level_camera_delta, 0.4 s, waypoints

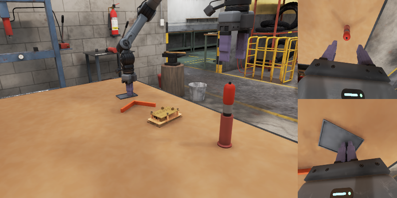R -131 385 1209, 0 100 0, 40 0 92, 8. L 245 97 627, 0 100 0, 85 0 53, 62. Base. Camera 400, -1 33 94, 100 4 0

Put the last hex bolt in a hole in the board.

R503458497498498501492 L500500500 B500500500
